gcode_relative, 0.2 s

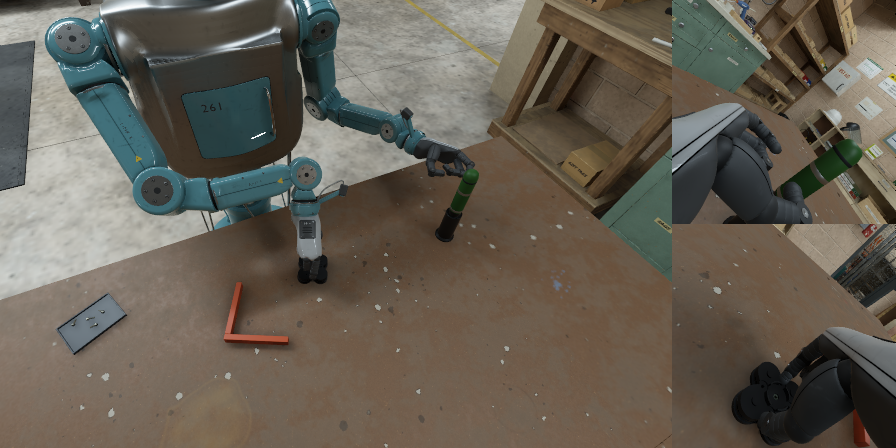R 490 54 28, 2 0 -100, 91 -42 2, 24, tips 15 19 124, 15 73 125, 7 45 62. L 478 423 157, 93 -36 -2, -36 -93 7, 24, tips 16 -20 106, 16 -74 107, 7 -44 74. Base. Camera 893 -102 744, -54 28 -79, 43 90 3

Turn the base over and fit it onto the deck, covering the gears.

T1 G91 G1 X-1.3 Y-0.8 Z-0.5 A0.0 B0.0 C0.0 S14.8
T1 M100 (thumb) 0.0 0.5 -0.3
T1 M100 (index) -0.3 -0.9 -0.3
T2 G91 G1 X0.0 Y0.0 Z0.0 A0.0 B0.0 C0.0 S24.2
